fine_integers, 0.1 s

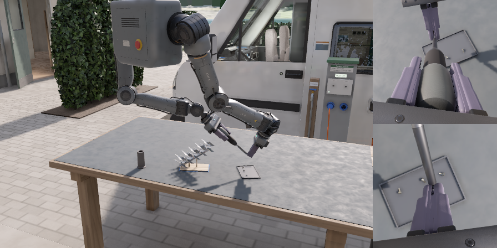R 445 -250 96, -22 40 -89, 79 61 8, 1. L 361 -153 194, 49 -56 -67, -87 -38 -32, 37. Base. Camera -932 -1284 820, 63 71 -31, 74 -67 -1
44470,-24984,9584,-11864,-24553,-3830,137,36064,-15281,19442,21813,-16405,11902,3699,0,0,0

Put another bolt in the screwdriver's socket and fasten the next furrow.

44493,-25021,9620,-11847,-24560,-3819,0,36149,-15231,19519,21872,-16403,11947,0,2,-8,-1
